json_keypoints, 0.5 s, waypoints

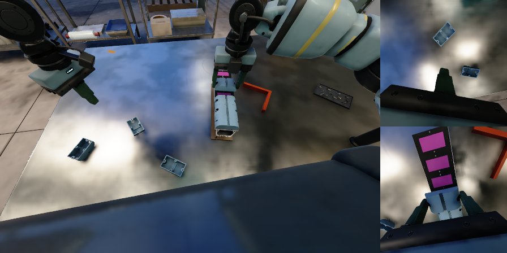R 555 -204 887, 0 0 -100, -26 -97 0, 76. L 530 240 912, 0 -1 -100, -86 51 -1, 0. Base. Camera 209 -11 1204, 51 -9 -85, -17 -99 0
{"right": {"points": [555.1, -203.5, 1006.7, 567.5, -157.2, 886.7, 542.9, -250.1, 886.8]}, "left": {"points": [529.8, 241.4, 1032.1, 521.5, 245.3, 912.0, 538.6, 235.1, 912.1]}, "base": [0.0, 0.0, 0.000]}

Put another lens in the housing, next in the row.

{"right": {"points": [544.2, -204.0, 980.6, 555.0, -162.4, 860.6, 532.6, -245.7, 860.7]}, "left": {"points": [529.9, 241.3, 1032.0, 521.3, 245.4, 912.0, 539.0, 234.9, 912.1]}, "base": [0.0, -0.2, 0.000]}
